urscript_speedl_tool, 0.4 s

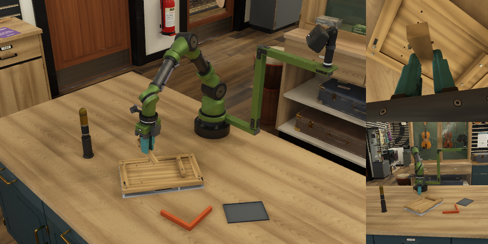R -133 913 1382, -7 100 4, 59 1 81, 20. Camera 1051, 0 50 87, 100 0 0

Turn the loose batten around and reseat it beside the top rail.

speedl(in_tool([-0.021, 0.024, -0.023, 0.09, 0.50, -0.51]), a=5)
rq_move(254)
